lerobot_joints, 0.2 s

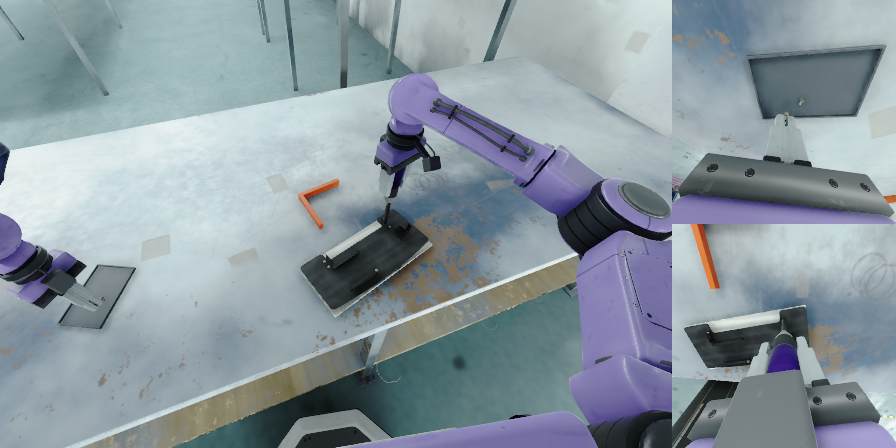R joints 87 38 99 79 -55 -116 49, 593 -204 157, 3 1 -100, 50 -86 0, 37. L joints 137 62 9 88 -28 -75 -102, 447 463 44, -12 -23 -97, 88 -47 0, 2. Torso joints 684. Base. Camera 125 -10 633, 61 -8 -78, -14 -99 0
{"right_j1.pos": 87.0, "right_j2.pos": 37.9, "right_j3.pos": 98.7, "right_j4.pos": 78.8, "right_j5.pos": -54.9, "right_j6.pos": -116.4, "right_j7.pos": 49.4, "right_grip.pos": 39, "left_j1.pos": 136.8, "left_j2.pos": 61.9, "left_j3.pos": 9.3, "left_j4.pos": 88.0, "left_j5.pos": -27.9, "left_j6.pos": -74.6, "left_j7.pos": -101.7, "left_grip.pos": 2, "t1.pos": 684.1, "forward.pos": 0.0, "left.pos": 0.0, "turn_left.pos": 0.0}

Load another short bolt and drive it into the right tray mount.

{"right_j1.pos": 87.2, "right_j2.pos": 38.0, "right_j3.pos": 98.6, "right_j4.pos": 78.8, "right_j5.pos": -54.8, "right_j6.pos": -116.2, "right_j7.pos": 49.2, "right_grip.pos": 1, "left_j1.pos": 136.7, "left_j2.pos": 61.8, "left_j3.pos": 9.4, "left_j4.pos": 88.0, "left_j5.pos": -27.9, "left_j6.pos": -74.6, "left_j7.pos": -101.8, "left_grip.pos": 6, "t1.pos": 683.9, "forward.pos": 0.0, "left.pos": 0.0, "turn_left.pos": 0.0}
